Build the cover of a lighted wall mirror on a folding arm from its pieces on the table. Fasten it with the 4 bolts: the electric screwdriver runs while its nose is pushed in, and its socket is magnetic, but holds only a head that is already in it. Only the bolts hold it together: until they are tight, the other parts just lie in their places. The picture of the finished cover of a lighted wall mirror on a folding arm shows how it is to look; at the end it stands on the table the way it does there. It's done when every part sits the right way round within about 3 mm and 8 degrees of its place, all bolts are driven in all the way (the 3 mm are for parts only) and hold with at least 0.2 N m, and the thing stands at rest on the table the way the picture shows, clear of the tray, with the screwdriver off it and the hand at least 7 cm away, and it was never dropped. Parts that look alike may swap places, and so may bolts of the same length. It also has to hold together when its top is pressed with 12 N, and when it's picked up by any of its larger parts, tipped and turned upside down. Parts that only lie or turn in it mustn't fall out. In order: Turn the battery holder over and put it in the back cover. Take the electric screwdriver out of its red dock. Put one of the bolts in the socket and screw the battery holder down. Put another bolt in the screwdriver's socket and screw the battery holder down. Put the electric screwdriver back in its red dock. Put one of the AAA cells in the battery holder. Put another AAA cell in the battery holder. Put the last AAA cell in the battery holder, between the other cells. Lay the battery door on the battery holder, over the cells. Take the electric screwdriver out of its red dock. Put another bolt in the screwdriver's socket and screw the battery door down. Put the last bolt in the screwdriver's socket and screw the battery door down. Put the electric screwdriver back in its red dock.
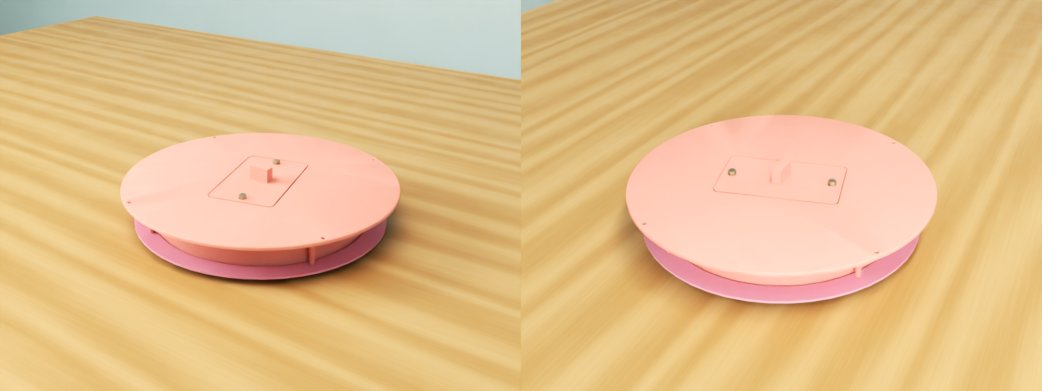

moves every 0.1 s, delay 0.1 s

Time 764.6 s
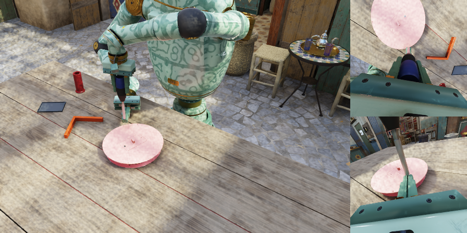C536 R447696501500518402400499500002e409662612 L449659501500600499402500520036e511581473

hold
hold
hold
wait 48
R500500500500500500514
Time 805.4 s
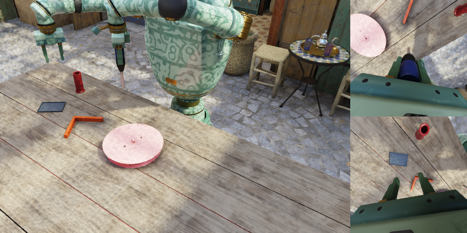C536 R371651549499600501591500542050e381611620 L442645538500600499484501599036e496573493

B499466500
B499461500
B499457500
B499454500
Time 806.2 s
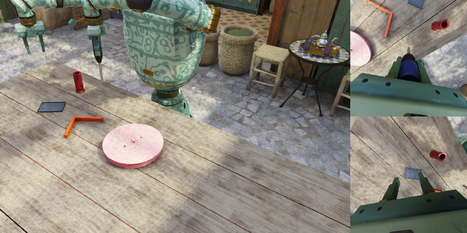C536 R343651570499600501591500542050e353611640 L414645559500600499484501599036e468573513

B499452500
B499454500
B499457500
B499461500
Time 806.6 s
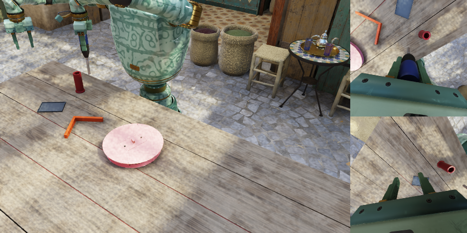C536 R326651582499600501591500542050e336611652 L397645571500600499484501599036e451573526

B499466500
B500471500
B500477500
B499483500
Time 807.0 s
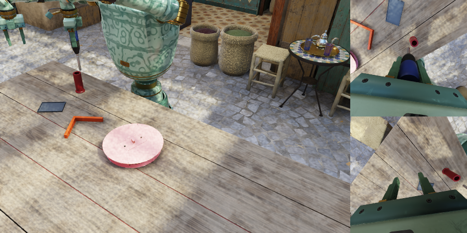C536 R314651591499600501591500542050e323611661 L385645580500600499484501599036e438573534

B499490500
hold
hold
hold
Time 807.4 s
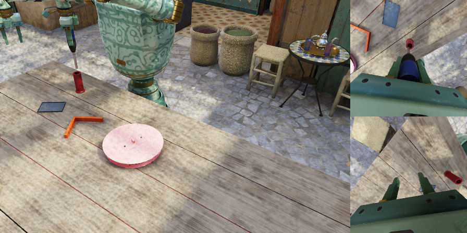C536 R310651594499600501591500542050e319611664 L381645583500600499484501599036e435573537

hold
hold
hold
hold
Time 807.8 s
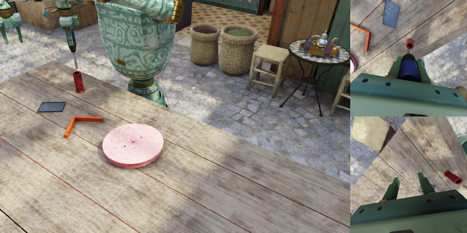C536 R310651594499600501591500542050e320611664 L381645583500600499484501599036e435573537

hold
hold
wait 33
L499503501
L496508502
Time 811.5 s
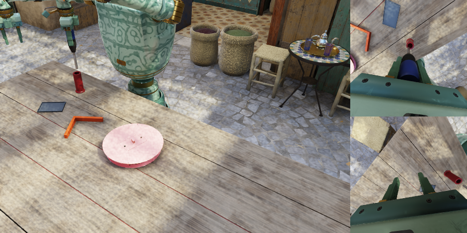C536 R310651594499600501591500542050e320611664 L381645583500600499484501599036e434574537

L495515503
L496521504
L498526503
L500528502
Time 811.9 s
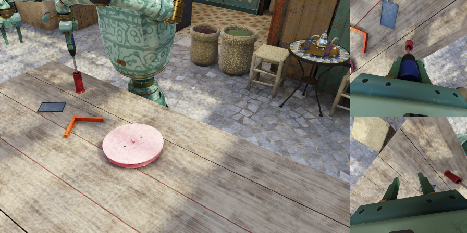C536 R310651594499600501591500542050e320611664 L379652584500600499484501599036e432578539

L501530500
L501530499
L500524499
L500518500
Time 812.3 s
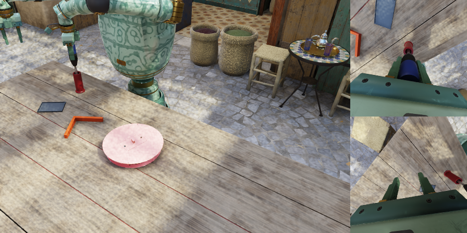C536 R310651594499600501591500542050e320611664 L379667584500600499484501599036e429587539

L500510500
hold
hold
L501498501
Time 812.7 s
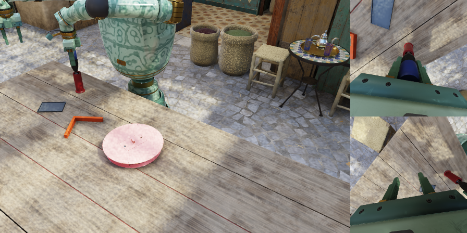C536 R310651594499600501591500542050e320611664 L379671584500600499484501599036e428589539

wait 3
L500500500
L500502500
L500503501
L501504501
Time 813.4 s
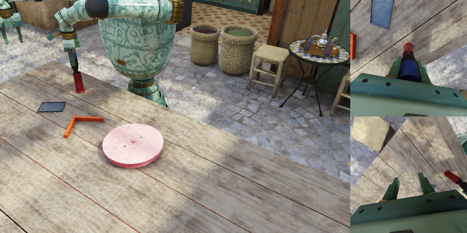C536 R310651594499600501591500542050e320611664 L378672584500600499484501599036e428590539

L501505500
L501504500
L501503500
L501503501e500508497
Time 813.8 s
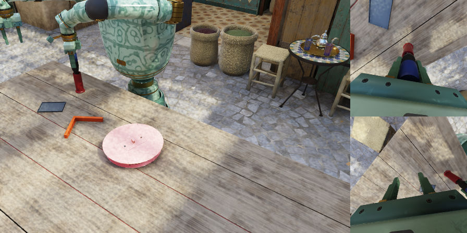C536 R310651594499600501591500542050e320611664 L379674584500600499484501599036e428591539

L500504501
L499504500e501511496
L500498500500500500500e500500500
L499497501500500501500
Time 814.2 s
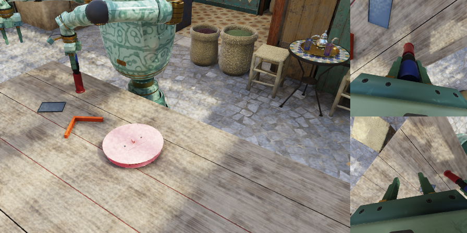C536 R310651594499600501591501542050e320611664 L379676584501600499484501599036e427595538

L500498501
hold
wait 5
L499499501501500501500
L499501501
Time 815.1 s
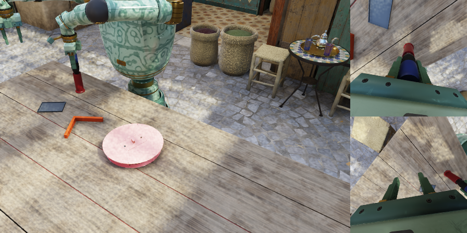C536 R310651594499600501591500542050e320611664 L379675584500600499484501599036e427594538

L499502501
L499504501
L500498500500500500500
L499497501
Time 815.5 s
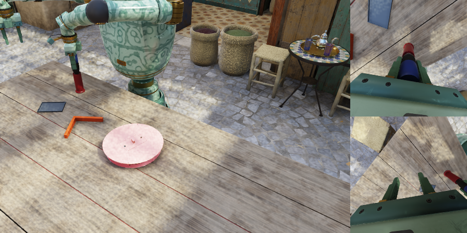C536 R310651594499600501591501542050e320611664 L379676584500600499484501599036e427594538

hold
L500499501
hold
hold
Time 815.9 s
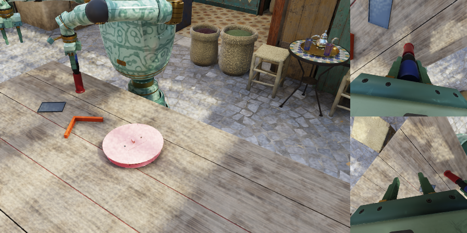C536 R310651594499600501591500542050e320611664 L379675584500600499484501599036e427594538

hold
L500500501500500501525
hold
L500500500500500500500
hold
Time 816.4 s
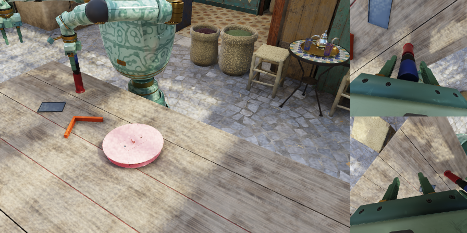C536 R310651594499600501591500542050e320611664 L379676584500600499484501599061e427594538

L501499500
L501495500
L501489500
L500481500
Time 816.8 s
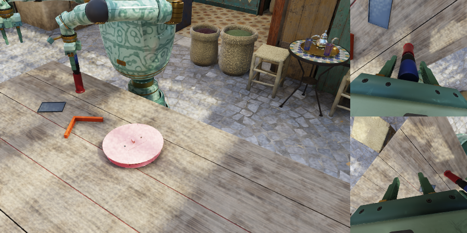C536 R310651594499600501591500542050e320611664 L379675584500600499484501599061e428593538

L500473500
L501467500
L501465500
L501467500
